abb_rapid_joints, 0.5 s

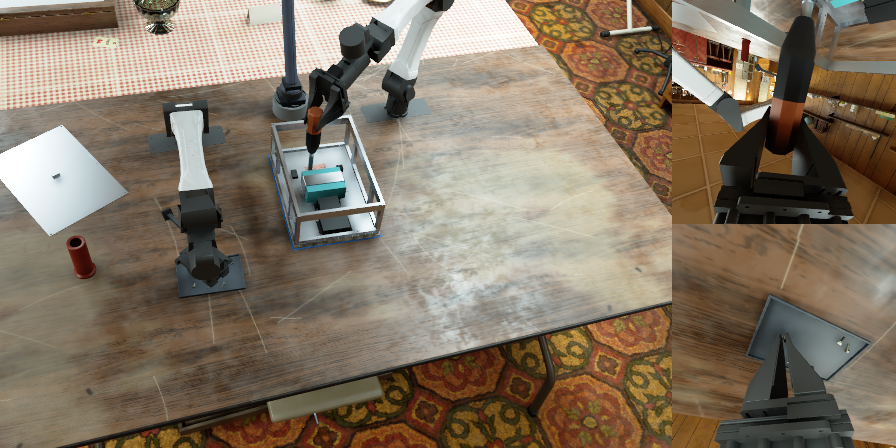R joints -4 50 55 74 90 -37, 498 -356 780, 0 0 -100, -55 83 0, 6. L joints 57 -21 130 0 92 1, 280 -24 970, 55 -77 -32, 82 58 0, 34. Camera 1401 -410 2071, -58 25 -78, 29 95 9
T_ROB_R: MoveAbsJ [-3.9,50.3,55.4,74.1,90.0,-37.4], vmax, fine, tool0;
T_ROB_R: g_MoveTo 6.0;
T_ROB_L: MoveAbsJ [56.5,-21.4,129.8,0.4,91.8,0.7], vmax, fine, tool0;
T_ROB_L: g_MoveTo 33.8;

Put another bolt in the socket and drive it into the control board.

T_ROB_R: MoveAbsJ [-3.9,50.4,56.1,73.1,90.0,-37.5], vmax, fine, tool0;
T_ROB_R: g_MoveTo 2.3;
T_ROB_L: g_MoveTo 23.7;
